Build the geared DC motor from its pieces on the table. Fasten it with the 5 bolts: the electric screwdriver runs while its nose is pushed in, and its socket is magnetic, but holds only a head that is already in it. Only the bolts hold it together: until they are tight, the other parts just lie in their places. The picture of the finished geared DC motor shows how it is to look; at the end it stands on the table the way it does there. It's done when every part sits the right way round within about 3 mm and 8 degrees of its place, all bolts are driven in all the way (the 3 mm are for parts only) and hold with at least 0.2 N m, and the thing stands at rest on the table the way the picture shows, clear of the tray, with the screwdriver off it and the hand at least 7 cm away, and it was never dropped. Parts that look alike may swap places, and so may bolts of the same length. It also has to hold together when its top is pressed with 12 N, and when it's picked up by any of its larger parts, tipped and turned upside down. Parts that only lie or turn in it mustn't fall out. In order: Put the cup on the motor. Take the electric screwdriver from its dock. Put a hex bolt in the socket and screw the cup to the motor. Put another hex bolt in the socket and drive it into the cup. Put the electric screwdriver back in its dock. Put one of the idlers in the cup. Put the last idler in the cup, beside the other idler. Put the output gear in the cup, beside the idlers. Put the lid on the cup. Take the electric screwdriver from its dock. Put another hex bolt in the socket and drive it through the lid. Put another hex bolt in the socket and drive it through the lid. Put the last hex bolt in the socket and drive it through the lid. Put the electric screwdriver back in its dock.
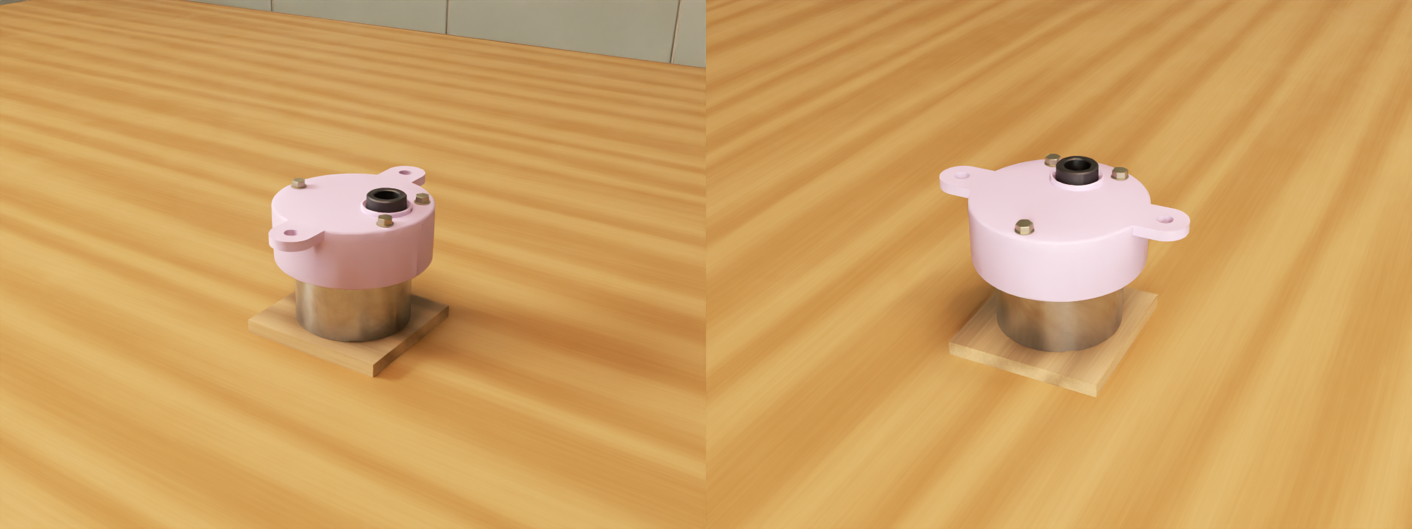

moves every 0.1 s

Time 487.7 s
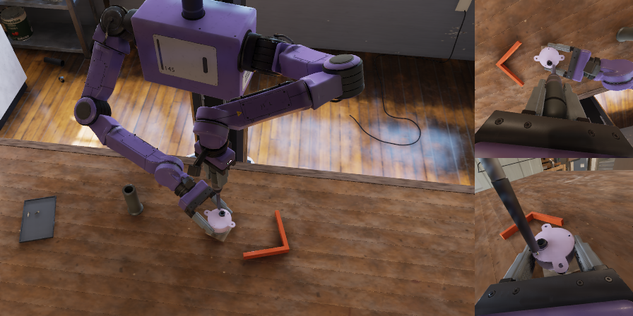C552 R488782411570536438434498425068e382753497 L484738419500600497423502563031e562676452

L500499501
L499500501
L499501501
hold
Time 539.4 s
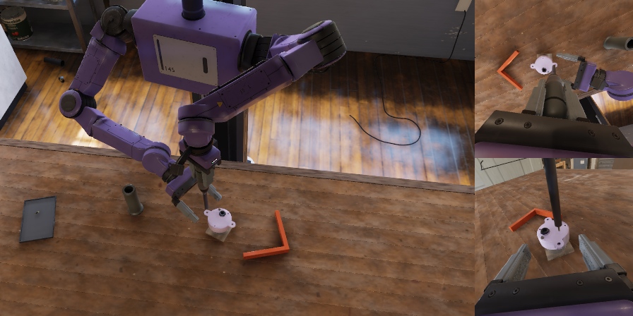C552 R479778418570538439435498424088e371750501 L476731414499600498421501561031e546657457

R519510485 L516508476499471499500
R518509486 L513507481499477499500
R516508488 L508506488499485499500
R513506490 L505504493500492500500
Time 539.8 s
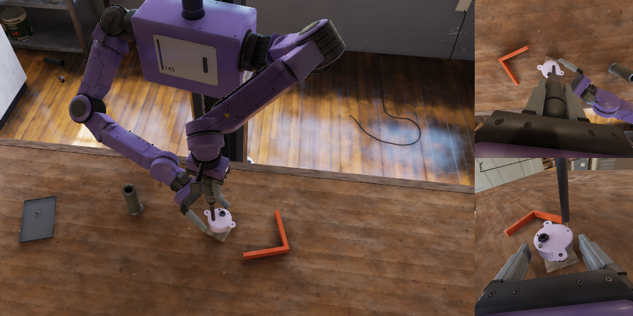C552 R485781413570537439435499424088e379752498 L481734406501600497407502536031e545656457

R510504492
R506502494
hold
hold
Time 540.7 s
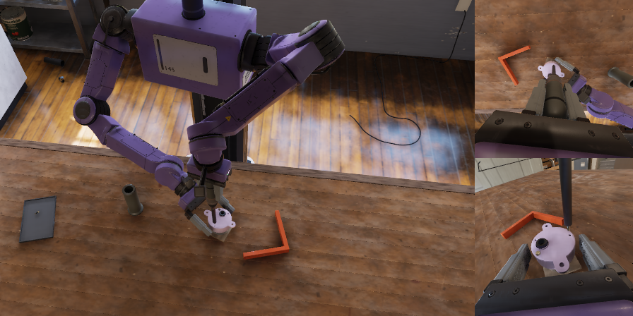C552 R488782411570537439435499424088e382752496 L481735406501600497405502532031e545656456

hold
hold
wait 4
R500500500499500500493
hold
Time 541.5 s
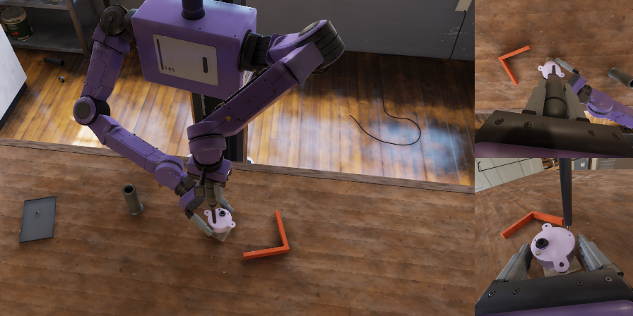C552 R488782411570536439435498424081e382752496 L481735406501600497405502532031e545656456

R500500499500500500493
hold
R500500500500500500493
hold
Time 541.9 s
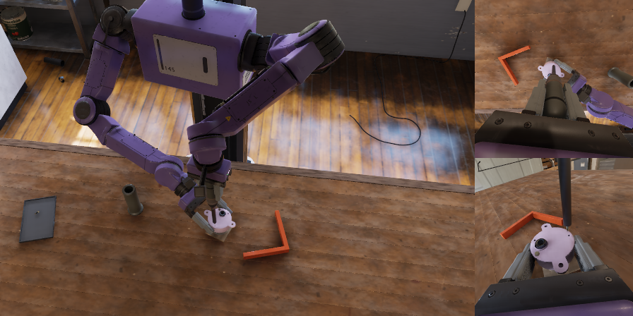C552 R488782411570536439435498424069e382752496 L481735406501600497405502532031e545656456

R500500501500500500493
hold
hold
hold
R500500501500500500493
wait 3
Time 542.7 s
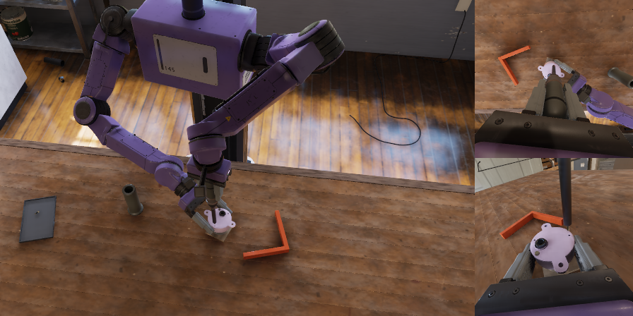C552 R488782411570536439435498424068e382752496 L481735406501600497405502532031e545656456

hold
hold
hold
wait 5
L500499501
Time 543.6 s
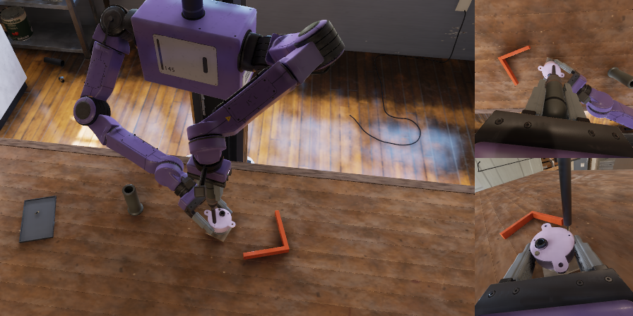C552 R488782411570536439435498424068e382752496 L481735406501600497405502532031e545656456

hold
hold
hold
hold
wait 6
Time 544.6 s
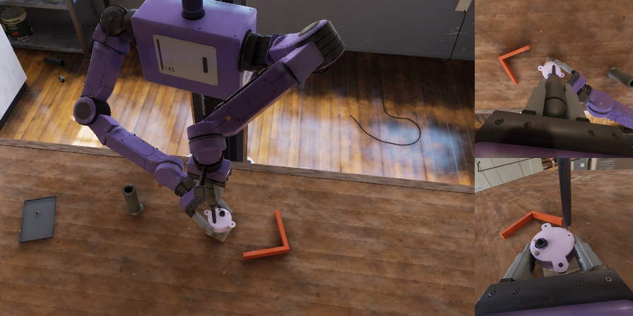C552 R488782411570536438435498424068e382752497 L481735406501600497405502532031e545656456

hold
hold
hold
hold
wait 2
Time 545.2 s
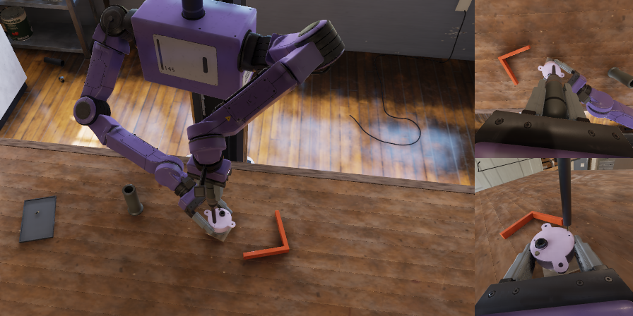C552 R488782411570536438435498424068e382752497 L481735406501600497405502532031e545656456

hold
hold
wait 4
L500500500
L499501500
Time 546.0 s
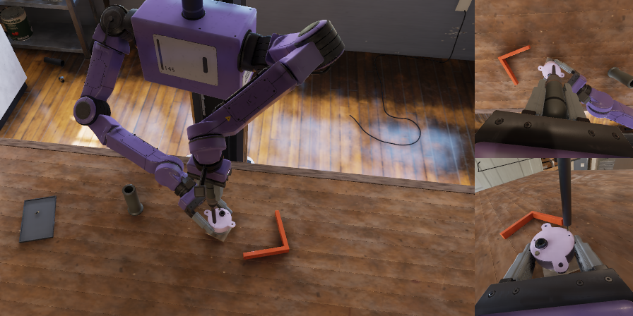C552 R488782411570536438435498424068e382752497 L481735406501600497405502532031e545656456

L499503500
L499504499
L500504500
L500503500
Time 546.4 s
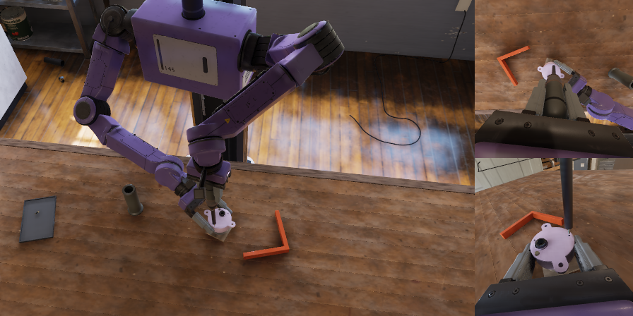C552 R488782411570536438435498424068e382752497 L481737405501600497405502532031e545657456

L500502500
L500502500
hold
hold
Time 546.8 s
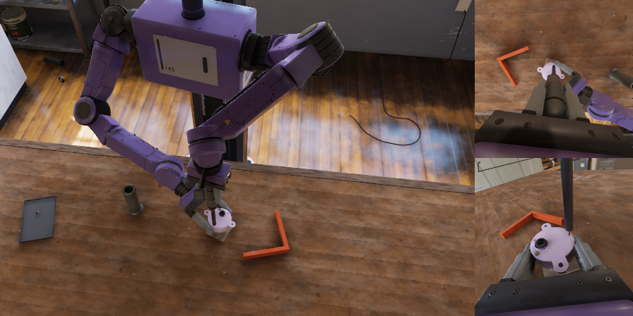C552 R488782411570536439435498424068e382752497 L481738405501600497405502532031e545657455

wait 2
L500499501
L500499502
L499499502
L498499500
L499500499
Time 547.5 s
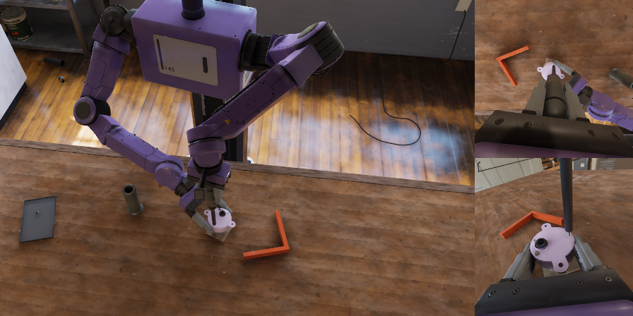C552 R488782411570536439435498424068e382752497 L481738406501600497405502532031e544657455

L500500498
L501500499
L502499500
L501499501
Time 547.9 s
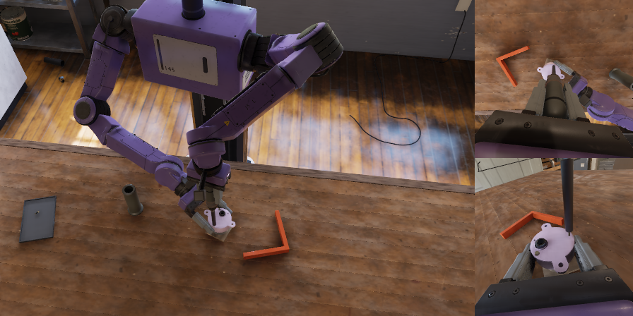C552 R488782411570536439435498424068e382752497 L481738405501600498405502532031e544657455

L500500501
L499501501
hold
L500501500
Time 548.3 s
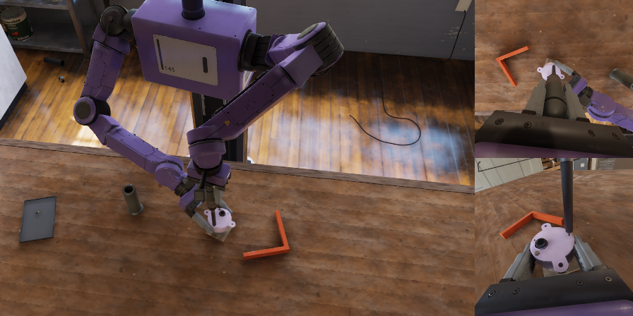C552 R488782411570536439435498424068e382752497 L481738405501600497405502532031e544657455

hold
hold
hold
hold
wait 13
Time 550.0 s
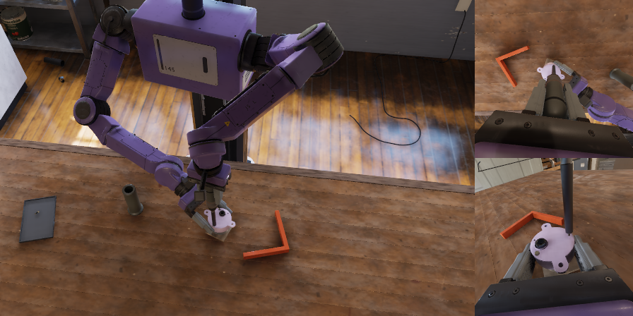C552 R488782411570536439435498424068e382752497 L481739405501600498405502532031e544657455

hold
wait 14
L500502501
L500505501
L500507501
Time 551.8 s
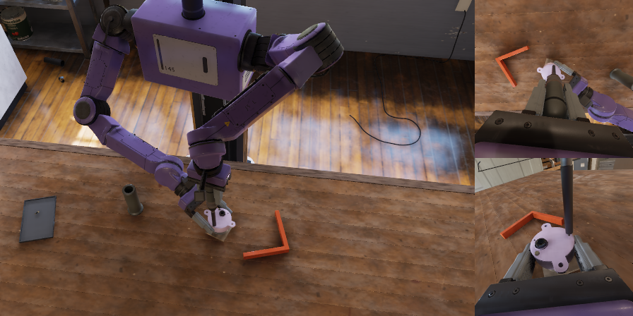C552 R488782411570536439435498424068e382752496 L481739405501600497405502532031e544658455

L500508500
L500509500
L500506500
hold
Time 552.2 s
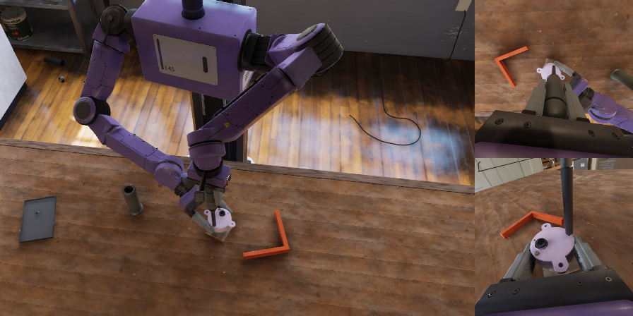C552 R488782411570536439435498424068e382752496 L481740406501600497405502532031e544658454

hold
L500505499
hold
hold
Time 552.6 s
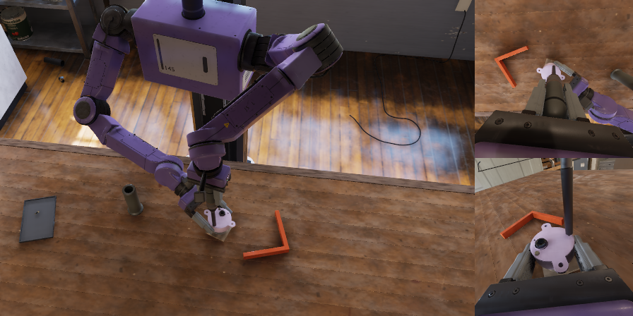C552 R488782411570536439435498424068e382752496 L481740406501600497405502532031e544658454

L500505500
hold
L501506500
hold
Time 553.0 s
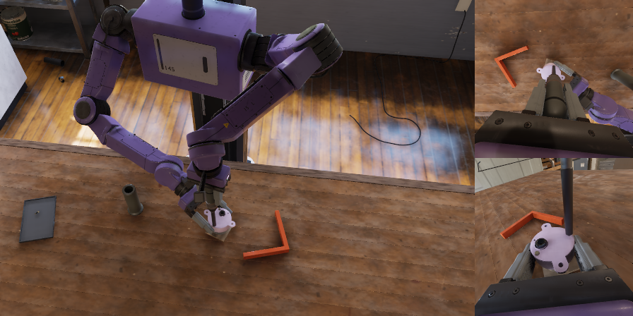C552 R488782411570536439435498424068e382752496 L481740406501600497405502532031e544658454

hold
hold
hold
hold
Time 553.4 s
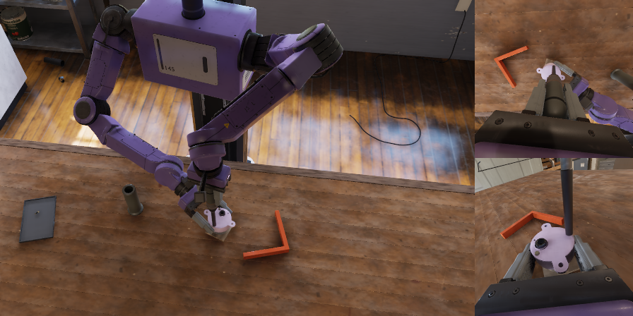C552 R488782411570536439435498424068e382752496 L481741406501600497405502532031e544658454

hold
hold
L500506499
hold
